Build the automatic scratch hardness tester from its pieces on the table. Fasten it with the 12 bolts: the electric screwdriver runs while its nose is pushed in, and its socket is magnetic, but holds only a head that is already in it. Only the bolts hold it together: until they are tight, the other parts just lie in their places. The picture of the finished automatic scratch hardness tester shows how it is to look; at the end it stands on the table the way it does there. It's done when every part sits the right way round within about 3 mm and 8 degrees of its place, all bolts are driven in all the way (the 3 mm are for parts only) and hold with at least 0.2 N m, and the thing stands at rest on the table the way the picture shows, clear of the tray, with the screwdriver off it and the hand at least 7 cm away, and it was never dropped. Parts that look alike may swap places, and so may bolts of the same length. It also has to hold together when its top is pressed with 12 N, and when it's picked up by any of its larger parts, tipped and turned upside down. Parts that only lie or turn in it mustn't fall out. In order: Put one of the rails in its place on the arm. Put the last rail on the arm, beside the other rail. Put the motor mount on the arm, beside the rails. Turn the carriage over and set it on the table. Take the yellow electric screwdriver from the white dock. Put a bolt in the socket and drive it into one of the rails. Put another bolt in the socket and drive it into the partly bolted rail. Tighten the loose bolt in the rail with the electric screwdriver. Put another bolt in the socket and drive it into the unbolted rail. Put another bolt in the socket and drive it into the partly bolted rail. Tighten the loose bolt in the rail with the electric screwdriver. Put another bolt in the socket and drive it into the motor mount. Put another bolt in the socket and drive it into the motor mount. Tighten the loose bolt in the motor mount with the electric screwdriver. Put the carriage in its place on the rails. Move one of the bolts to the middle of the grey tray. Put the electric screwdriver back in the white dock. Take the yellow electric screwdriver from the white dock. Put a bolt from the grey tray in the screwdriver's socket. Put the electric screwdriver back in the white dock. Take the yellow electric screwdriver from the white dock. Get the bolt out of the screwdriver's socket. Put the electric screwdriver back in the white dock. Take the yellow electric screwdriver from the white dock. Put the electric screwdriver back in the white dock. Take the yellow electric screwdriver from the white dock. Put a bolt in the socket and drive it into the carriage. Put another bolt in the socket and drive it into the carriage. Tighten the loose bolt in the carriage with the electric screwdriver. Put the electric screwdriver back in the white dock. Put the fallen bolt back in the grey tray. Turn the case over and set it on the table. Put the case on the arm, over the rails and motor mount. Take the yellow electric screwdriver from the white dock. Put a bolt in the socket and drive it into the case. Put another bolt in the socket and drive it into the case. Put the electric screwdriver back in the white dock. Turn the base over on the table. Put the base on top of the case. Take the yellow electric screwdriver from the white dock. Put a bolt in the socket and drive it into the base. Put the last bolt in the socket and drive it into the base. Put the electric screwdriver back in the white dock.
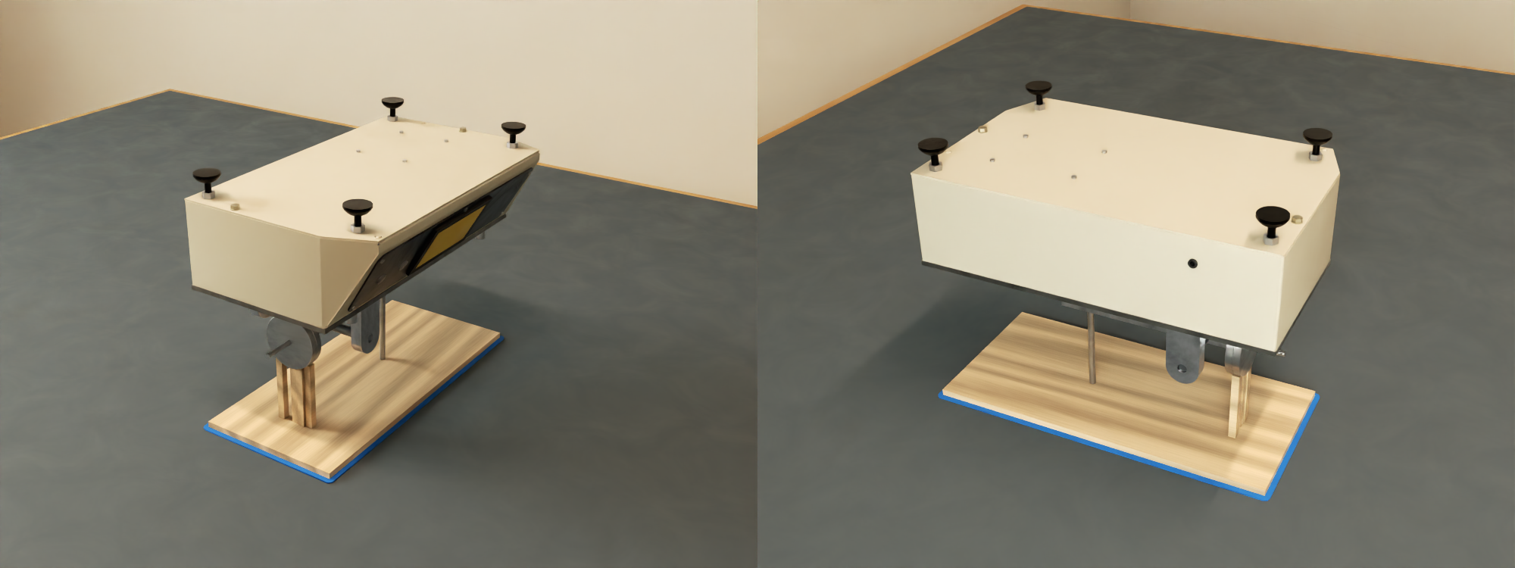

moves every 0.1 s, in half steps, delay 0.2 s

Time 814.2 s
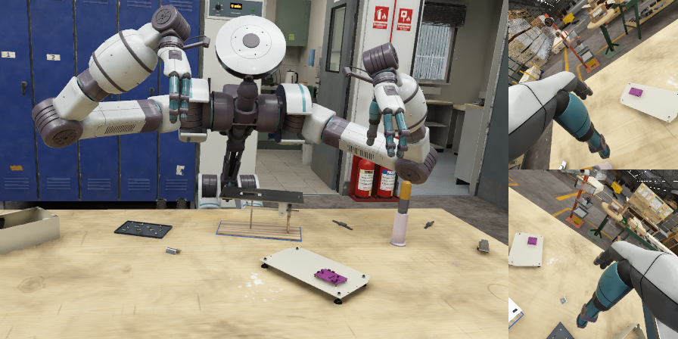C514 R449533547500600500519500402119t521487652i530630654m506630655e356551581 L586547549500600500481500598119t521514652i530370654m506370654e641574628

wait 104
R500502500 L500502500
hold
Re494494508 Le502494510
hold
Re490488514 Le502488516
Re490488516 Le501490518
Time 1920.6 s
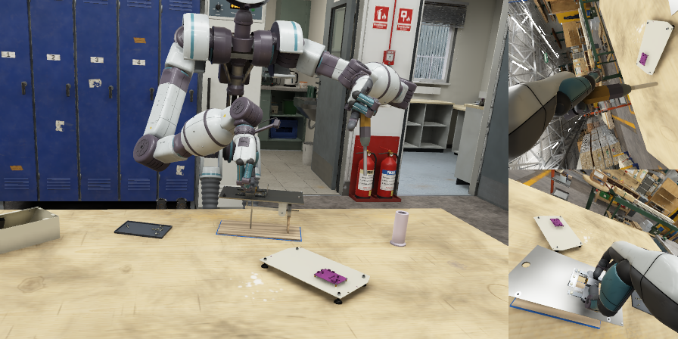C514 R499594585511599499481502402010t524536633i526580636m509554591e408588666 L592530568563541434570506571000t585383598i531457580m507445566e644520712

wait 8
R498496500
R498490500
R496476501
R491462502
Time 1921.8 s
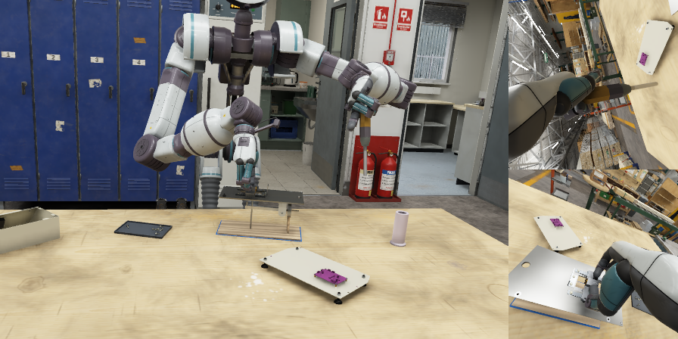C514 R499593585511599499481502402010t524537633i526580636m509554592e408588666 L592530568563541434570506571000t585383598i531457580m507445566e644520712

R485456501e494486480
R483456503
R481466502
R485478505
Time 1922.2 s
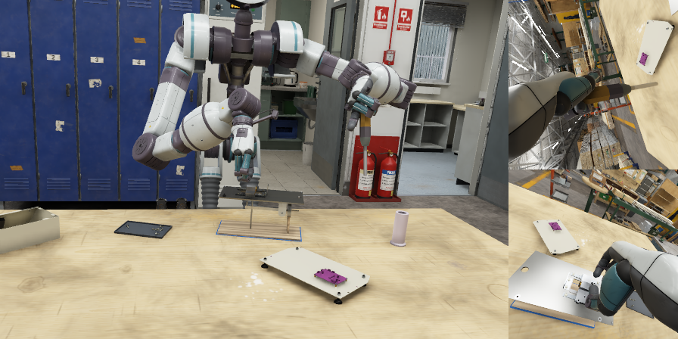C514 R497585585511599499481501402010t524537633i526580636m509554592e408586663 L592530568563541434570506571000t585383598i531457580m507445566e644520712

R491490502
hold
hold
hold
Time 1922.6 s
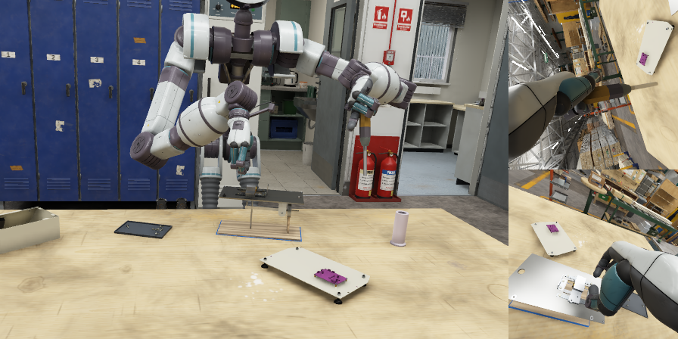C514 R494581586512599499481501402010t524537633i526580636m509554592e406585662 L592530568563541434570506571000t585383598i531457580m507445566e644520712

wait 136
R496500501t500501500i500497500 L494498499
R488502500500498500500t500504500i501495500 L480498496500502502500
R476508495500496500500i501495500 L459500492
R461512492500496500500t500504500i501495500 L432500485500502500500e477520451
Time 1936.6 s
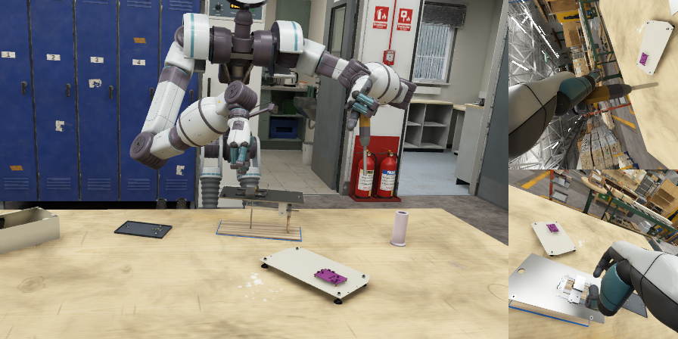C514 R494581586511599499481502402009t524537633i526578636m509554592e406585662 L591530568563541434570506571000t585383598i531457580m507445566e644520712

R445516489500496500500t500503500i500495500 L412498479500504500500
R433522487500494500500t500503500 L399494476500504500500
R426526484498492500500t500503500 L395498476502504500500
R425528486498492498500t500500499e421488531 L395496476500504500500e447528418
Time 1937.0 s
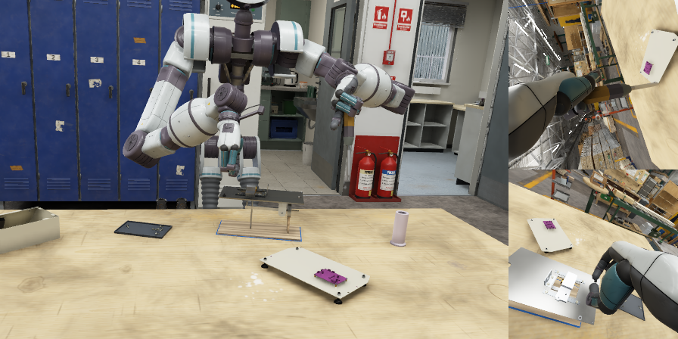C514 R485584584511599500484502401001t524542633i527572636m509554592e399585665 L576530565561541432572507569000t585383598i531457580m507445566e639524703

R427526486500492498500t500501499i500498499 L397494476500504500500
R427528488500492500500t501503498i501496498m500500497 L396496478500504500500
R425528487498492500500t501505498i501495497m500499496 L397496476500504500500
R427526488498492498500t500502501i500502501m500500501 L397498476500504500500e436516429
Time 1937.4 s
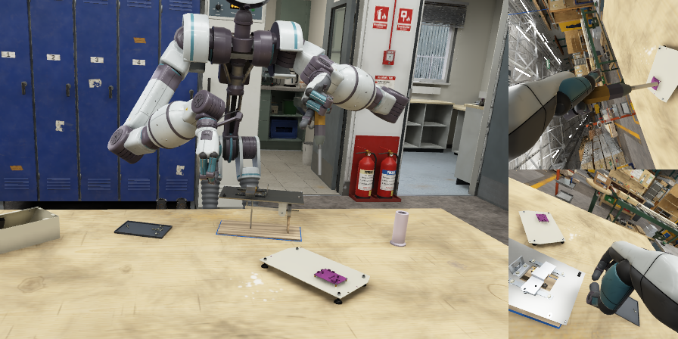C514 R469590581511599500491502400000t524543633i527570635m509554592e383582671 L554529559559541430574506567000t585383598i531457580m507445566e628531686

R427524488500492498500 L397500476500504500500
R425524487500492500500i499504502 L394498477500504502500
R425526487500492500500 L392500479502506502500
R425526487498492498500e437468533 L394498477500506500500e426506439
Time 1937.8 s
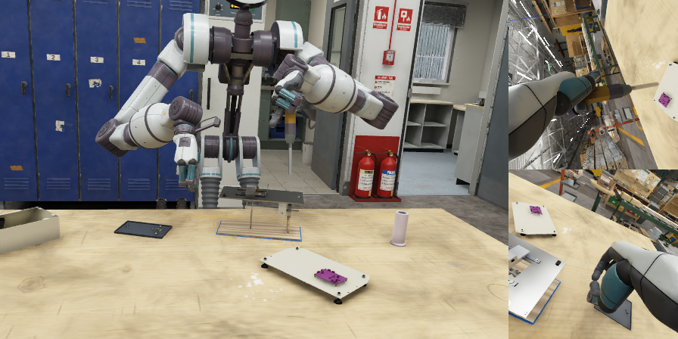C514 R454596578511599501497501400000t525546633i527570635m509554592e369578679 L532529554558540429576506565000t585383598i531457580m507445566e614535671

R427526488498492498500 L396496480500506500500
R427526488498492500500 L396496482
R427526486500492500500 L394496481500504500500
R426524484500492498500 L394496479500506500500e420496452
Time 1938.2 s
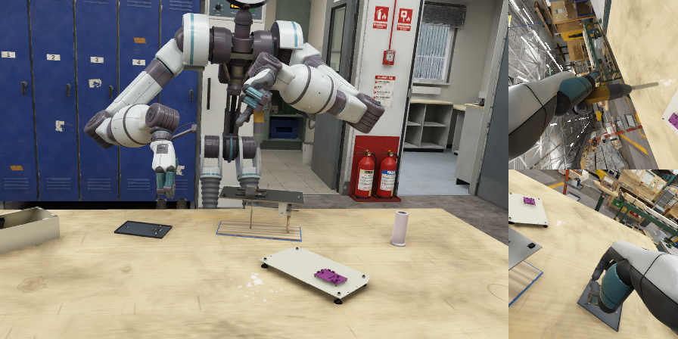C514 R438602576512599501503501400000t524546633i527571636m509554593e356572685 L510529549555540427578506562000t585383598i531457580m507445566e598537658

R426524484500492498500 L396496480
R425522486498494500500 L398492480500506502500
R429522486498494500500 L400496481e420492462
R437520490498494500500 L404496479500506500500
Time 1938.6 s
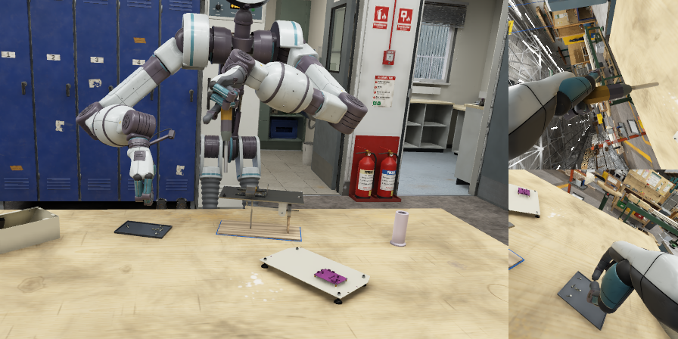C514 R423607572512599502509501400000t524546633i527571636m509554593e347565690 L487528544553540425580506560000t585383598i531457580m507445566e580537647

R451518492500494500500 L414498479
R464514495 L438500486
R478506496500498498500 L463500493
L486500497500502502500
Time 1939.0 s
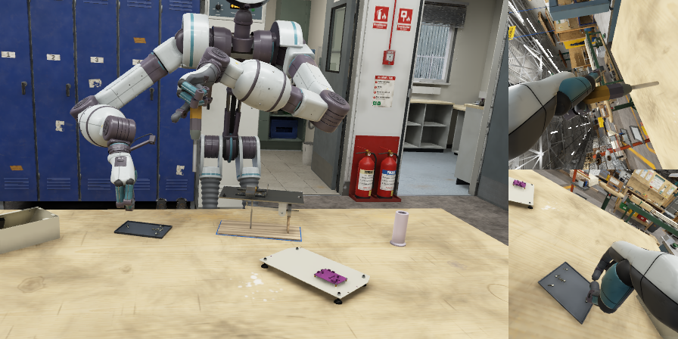C514 R410611570512599502513501401000t524546633i527571636m509554593e340559693 L468528540551540424582506558000t585383598i531457580m507445566e563536640

hold
R502500502
hold
hold
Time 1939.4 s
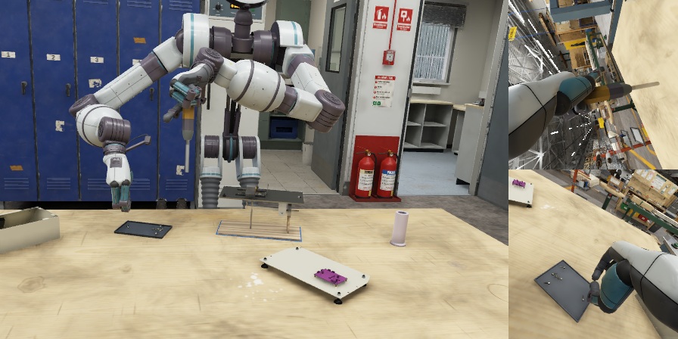C514 R409611570512599502514500401000t524546633i527571636m509554593e339558694 L465528539550540423582506557000t585383598i531457580m507445566e559536639

hold
hold
hold
hold
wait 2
